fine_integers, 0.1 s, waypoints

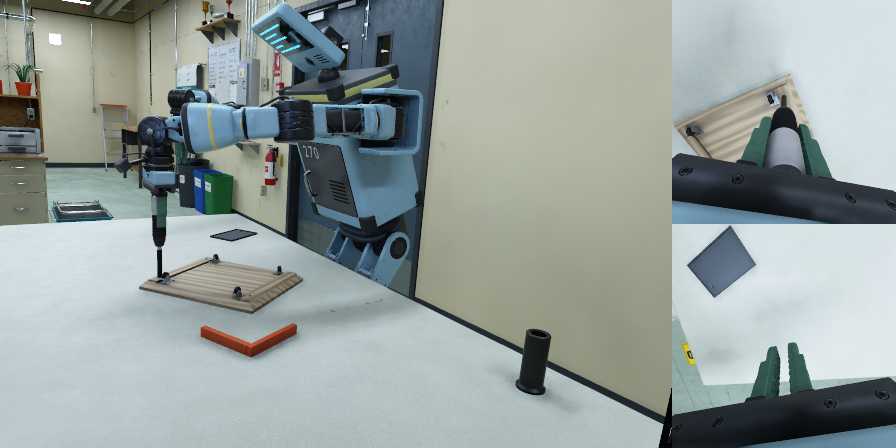R 429 -399 255, 1 0 -100, 99 17 1, 12. L 641 166 166, 0 0 -100, 1 -100 0, 31. Base. Camera 921 1340 419, -54 -81 -20, -84 54 6
42870,-39914,25550,20204,23989,52,1155,64123,16597,16565,-31395,-83,10,3117,0,0,0

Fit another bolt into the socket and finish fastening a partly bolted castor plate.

42853,-39772,26091,20618,23632,54,1455,64055,16659,17221,-31398,-37,92,35,-34,-28,-1
